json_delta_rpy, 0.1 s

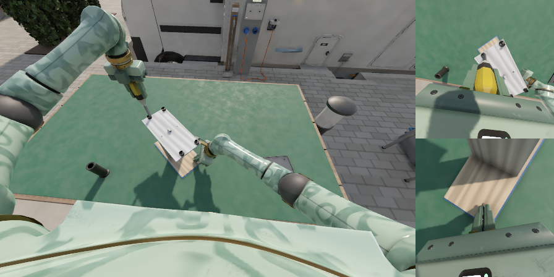R 407 95 21, 0 57 -82, 100 0 0, 2. L 518 311 325, 1 0 -100, 1 -100 0, 33. Base. Head 5 57. Camera 111 6 678, 55 5 -84, 9 -100 0

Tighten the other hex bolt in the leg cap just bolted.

{"right": {"grip": 0.00}, "left": {"position": {"x": 0.4, "y": -0.3, "z": -0.9}, "grip": 0.00}}
